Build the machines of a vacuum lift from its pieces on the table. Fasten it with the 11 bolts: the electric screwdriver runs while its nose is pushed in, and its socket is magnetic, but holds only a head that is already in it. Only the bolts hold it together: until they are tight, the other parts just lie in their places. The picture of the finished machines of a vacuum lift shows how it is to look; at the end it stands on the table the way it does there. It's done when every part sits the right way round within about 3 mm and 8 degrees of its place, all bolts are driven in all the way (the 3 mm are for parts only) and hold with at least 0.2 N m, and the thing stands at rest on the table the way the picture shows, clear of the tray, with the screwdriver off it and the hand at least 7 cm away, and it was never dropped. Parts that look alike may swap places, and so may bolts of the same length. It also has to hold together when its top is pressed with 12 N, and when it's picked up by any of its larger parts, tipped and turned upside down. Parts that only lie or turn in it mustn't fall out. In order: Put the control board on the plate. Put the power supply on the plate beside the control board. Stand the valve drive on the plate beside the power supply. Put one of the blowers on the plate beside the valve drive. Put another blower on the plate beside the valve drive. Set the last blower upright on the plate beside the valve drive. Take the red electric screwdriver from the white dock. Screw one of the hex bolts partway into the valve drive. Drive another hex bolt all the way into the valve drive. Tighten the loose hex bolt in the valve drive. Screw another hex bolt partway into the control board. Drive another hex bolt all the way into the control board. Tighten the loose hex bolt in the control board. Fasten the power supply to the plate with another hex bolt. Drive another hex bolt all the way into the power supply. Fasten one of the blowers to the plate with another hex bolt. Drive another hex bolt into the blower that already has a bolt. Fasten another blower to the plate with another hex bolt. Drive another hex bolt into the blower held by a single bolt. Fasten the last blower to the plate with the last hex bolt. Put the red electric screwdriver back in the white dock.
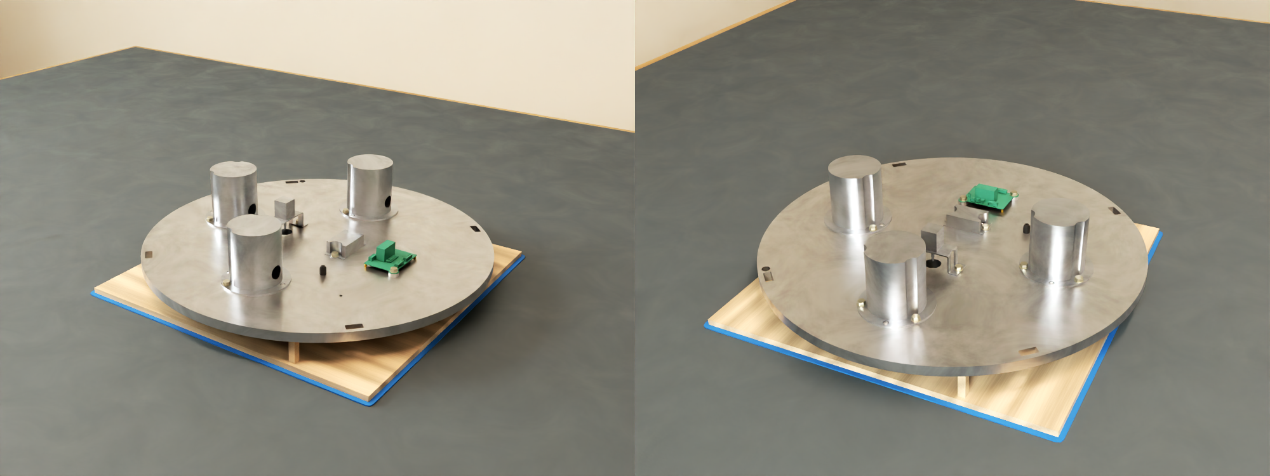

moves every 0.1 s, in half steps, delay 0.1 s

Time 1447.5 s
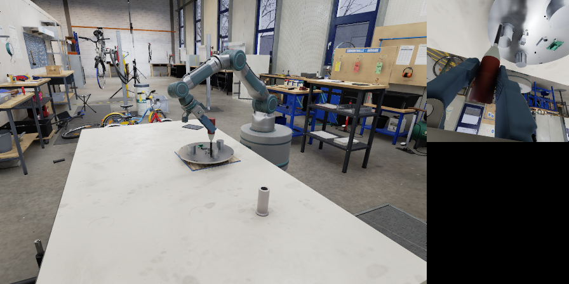C519 R500581543558577525462499592037e529499588

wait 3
R500496504
R501500507
R503504510
R504506510
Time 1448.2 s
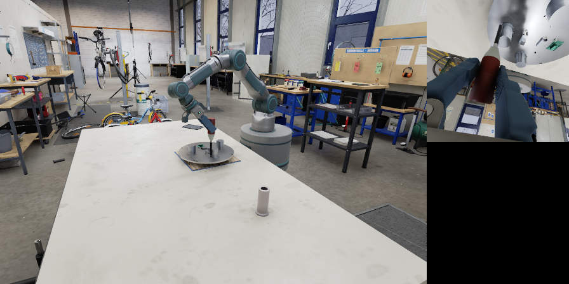C519 R500582544558577525462500592037e529498588

R504506510
R501504507
R500502504
R501500503
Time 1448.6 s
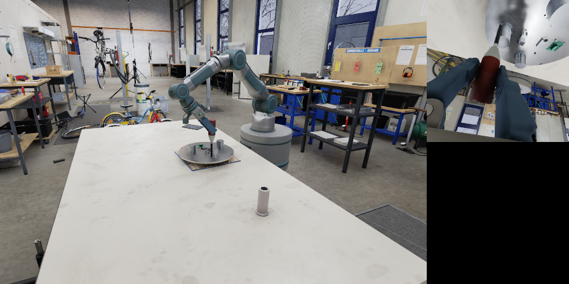C519 R501584545558577524462500592037e529498588

R501500503
hold
hold
hold
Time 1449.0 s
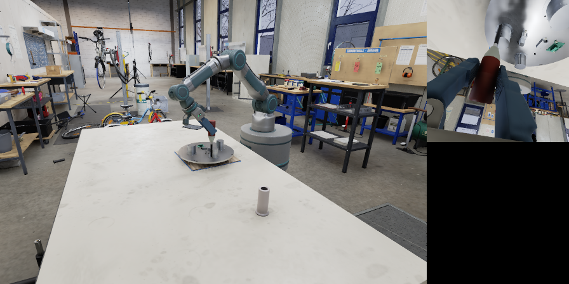C519 R501585545558577524462500592037e529498588

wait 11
R500498504
R500500504
R499502502
R501502503
R501502503
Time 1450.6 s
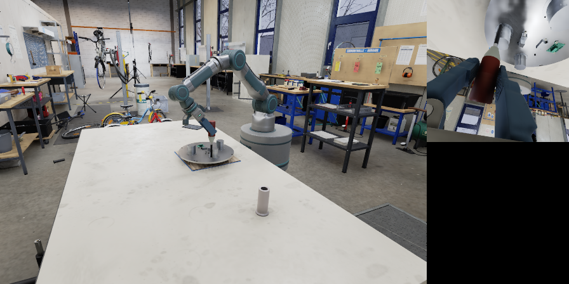C519 R501585545558577524462500592037e529499588

R501504503
R500506504
R500506504
R501506503
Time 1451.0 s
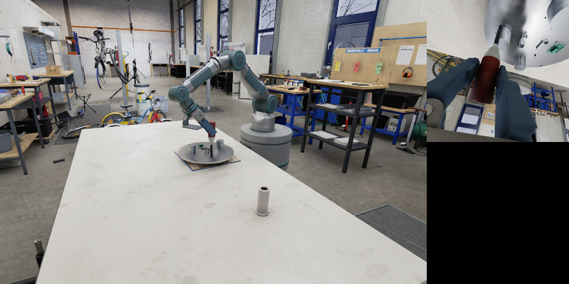C519 R501586545559577524462500592037e528499588

hold
R501504503
hold
hold
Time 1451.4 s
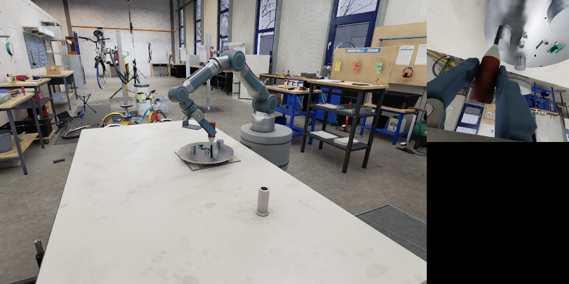C519 R501587545559577524462500592037e528499588

hold
hold
hold
hold
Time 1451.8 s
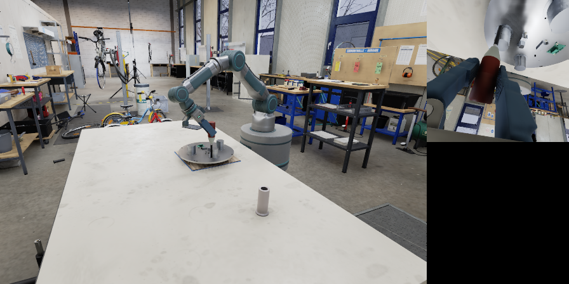C519 R501587545559577524462500592037e528499588

hold
hold
hold
hold
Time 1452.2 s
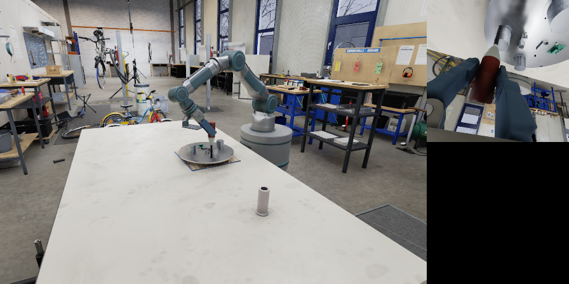C519 R501587545559577524462500592037e528500588

hold
hold
hold
hold
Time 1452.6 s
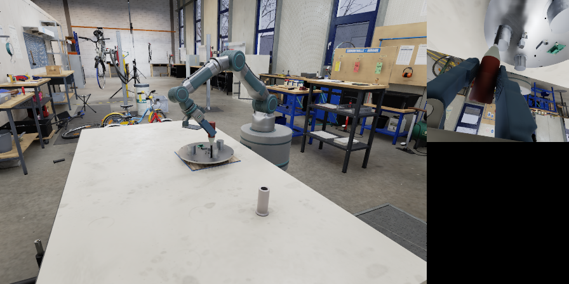C519 R501587545559577524462500592037e528499588

hold
hold
hold
hold
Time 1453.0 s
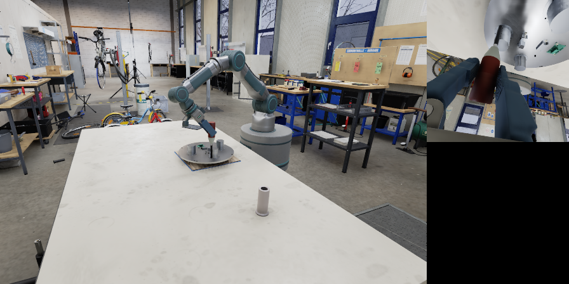C519 R501587545559577524462500592037e528499588

hold
hold
R501502503
R501504503
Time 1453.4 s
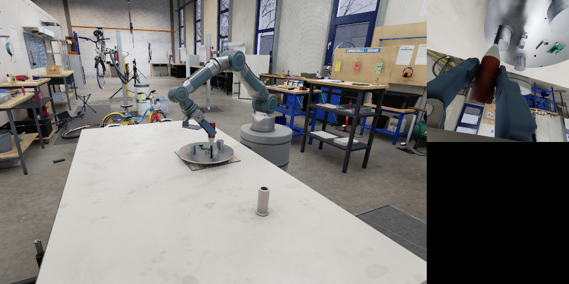C519 R501587545559577524462500592037e528499588

hold
R503504503
R503504503
R501504503
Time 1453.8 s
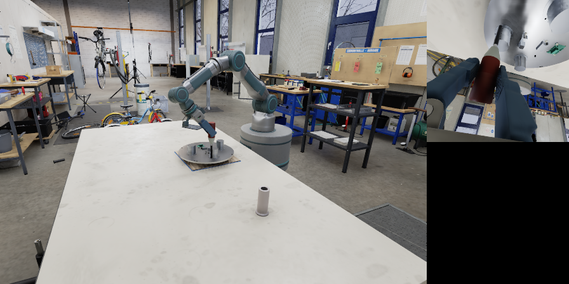C519 R501587545559577524462500592037e528500588

R501504503
hold
hold
hold
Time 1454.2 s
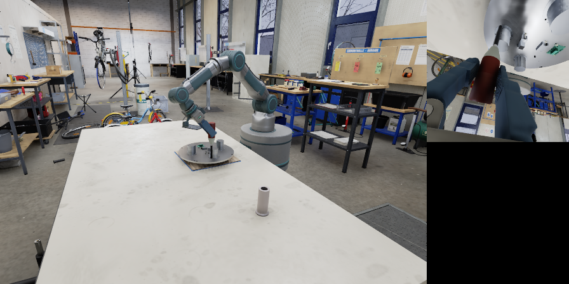C519 R501587545559577525461500592037e528500588

hold
hold
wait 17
R501500503
R501496503
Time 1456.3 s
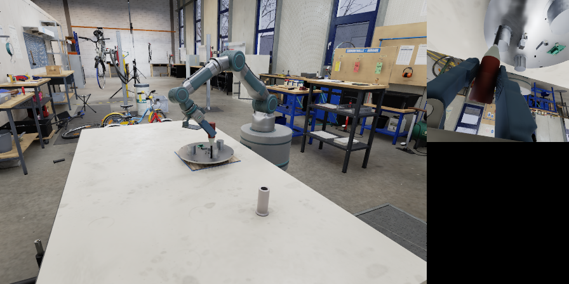C519 R501587545559577524462500592037e528500588

R502488501
R502480501
R502472501
R499466502
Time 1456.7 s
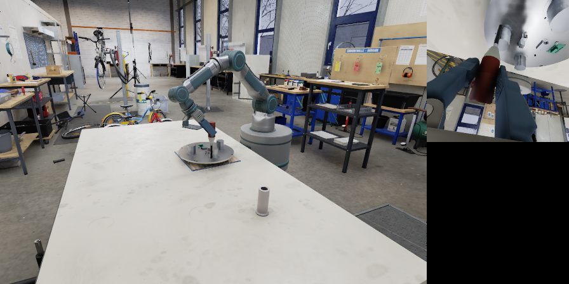C519 R501586545559577525462499592037e529499588

R499474502
hold
R500494500
hold
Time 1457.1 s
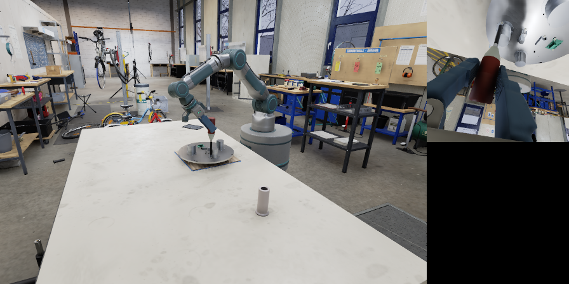C519 R501581545558577525462499592037e529498589

hold
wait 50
R497494503
R481490499496502505500
R456486491491504511500
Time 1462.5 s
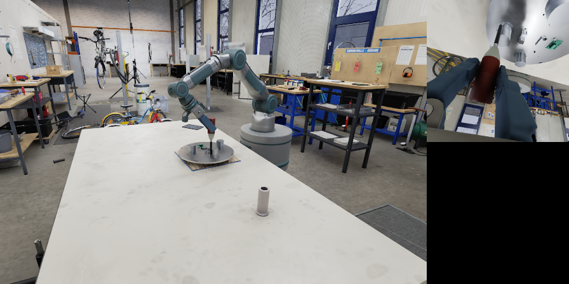C519 R500581545558578525462499592037e529498589

R425480483484506519500
R402476482481510525500
R395472499481518525500
R405476523484530524500
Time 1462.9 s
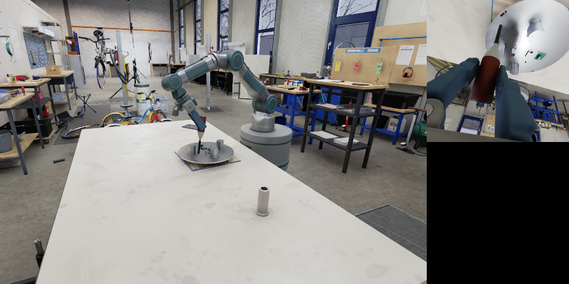C519 R485578541549586514466504594037e526500590

R429482562490542516500
R452488588496552507500
R465492603498558502500
R472494604500558498500
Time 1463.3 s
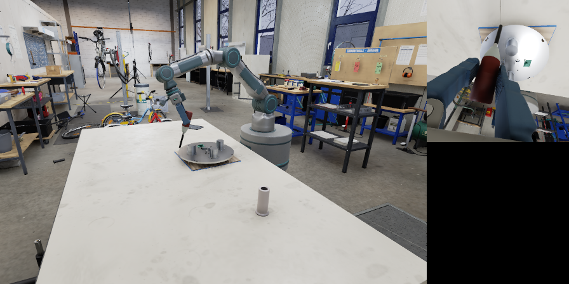C519 R469575552540592495494508599037e523494602

R478494604502558498500
R479496603502560498500
R475496601501562498500
R472496602501560497500
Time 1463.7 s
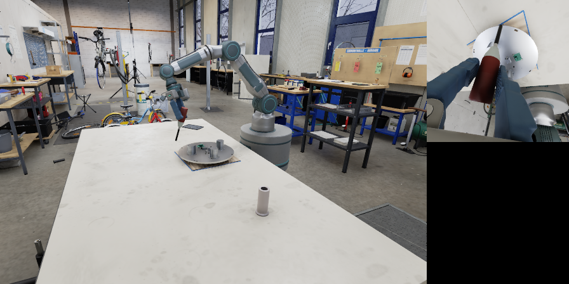C519 R463575574535591478538508592037e526486618

R471496605500560500500
R470496607500562500500
R467494607500562500500
R468494604500562500500
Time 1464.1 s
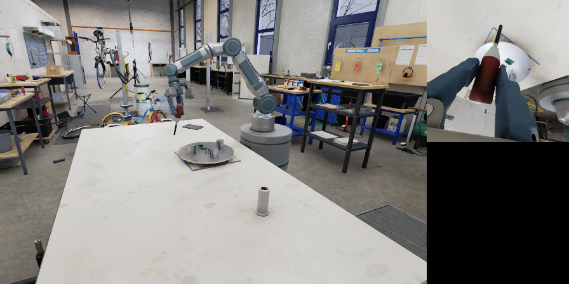C519 R457575596522591464575508565037e530481632

R475496603500562500500
R477498602497562501500
R473498601497562501500
R471496600498560501500
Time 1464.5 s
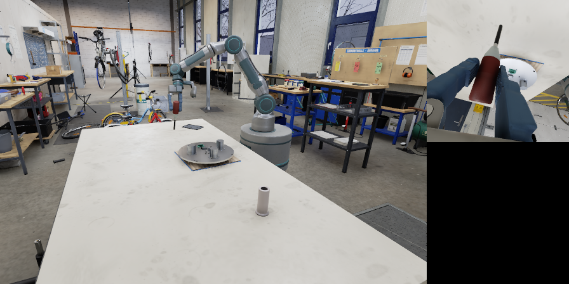C519 R450575619504590456597508524037e534477643

R474494597498560502500
R475492599496560502500
R474492604496558502500
R470492607494558503500
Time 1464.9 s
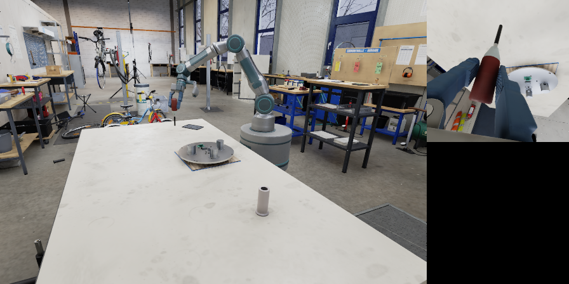C519 R444575641483588456597508478037e539476650

R471494606495558504500
R471494607495556504500
R470494608493556504500
R471492605492556506500
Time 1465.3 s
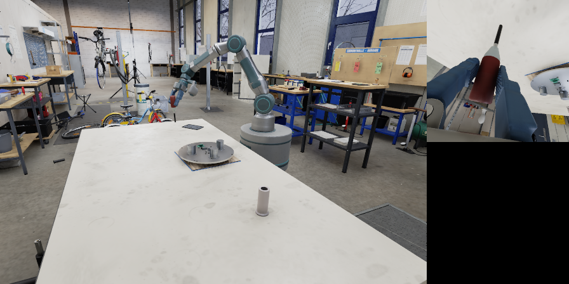C519 R437574664464586464579508439037e540476657

R475492605492554507500
R478492604493552507500
R476496609492552507500
R481504610492550509500
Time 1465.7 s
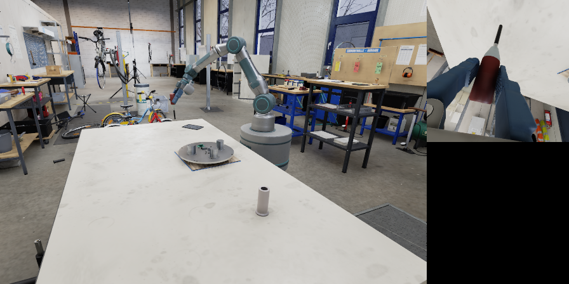C519 R432574687448582476549505413037e540478664

R503514603493544510500
R533522590495536509500
R562532563497522505500
R580540541500510502500
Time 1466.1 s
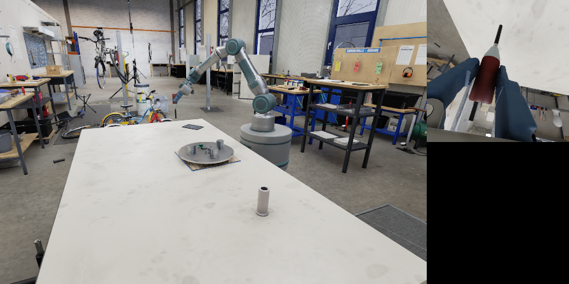C519 R432577710438578489518500402037e541479670

R587544529
R577544524
R551540513
R524530503
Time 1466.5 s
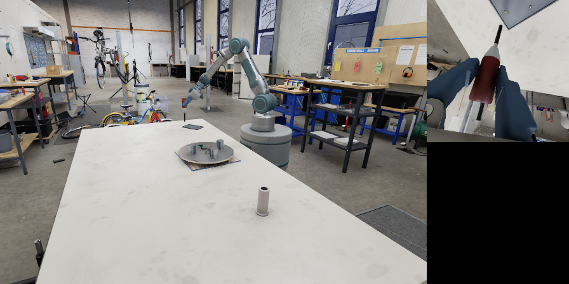C519 R449587718436577492513500401037e546478674

R506514497
hold
hold
hold
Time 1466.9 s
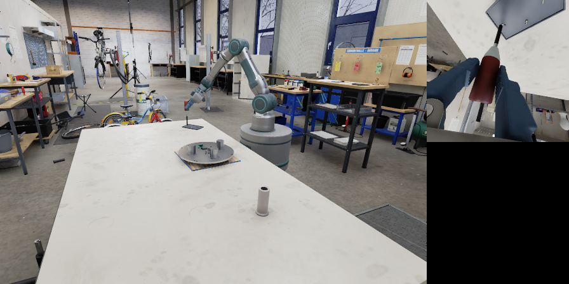C519 R451592718437577492513500401037e546479676

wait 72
R504496499
R504500499
R504504497
R503506496
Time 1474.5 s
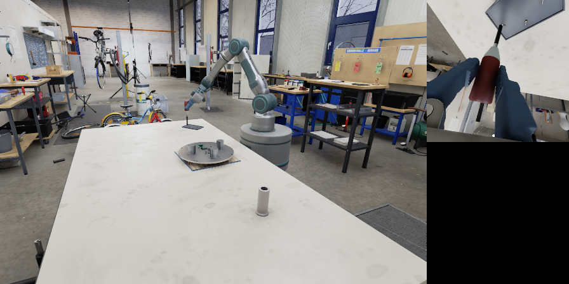C519 R451593718437577492513500401037e545479676

R505504497
R511500493
R520500489500498500500
R525498481500496500500
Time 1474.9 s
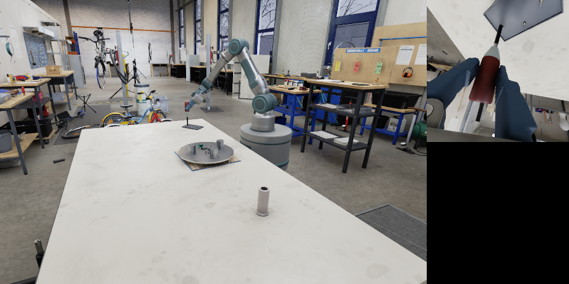C519 R453594717437577492513500401037e546479676

R527498478500494500500
R528498474500494498500
R527498474500494498500
R525498472500494500500
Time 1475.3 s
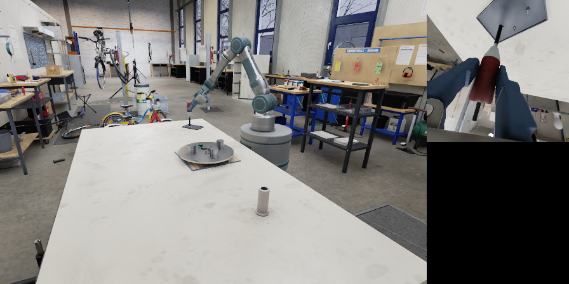C519 R458594712437577490517501402037e548477674

R526496470498496500500
R529496469498496500500
R529496469500494500500
R529498471500494500500
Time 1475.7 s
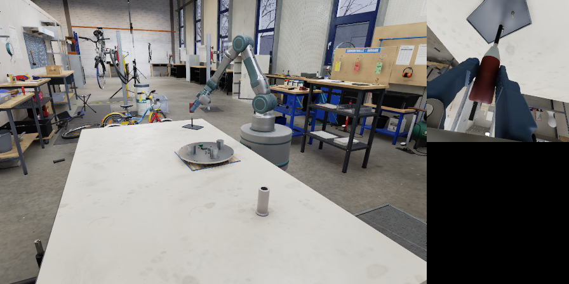C519 R463594706438577487521501402037e552475671

R527498471500494500500
R527498473500494500500
R527498474
R527498474498496499500
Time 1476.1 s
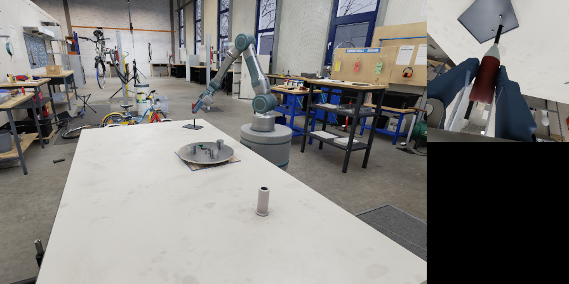C519 R468594700438577485525501403037e555473668

R526498474498494499500
R518498478
R509498482
R505496489
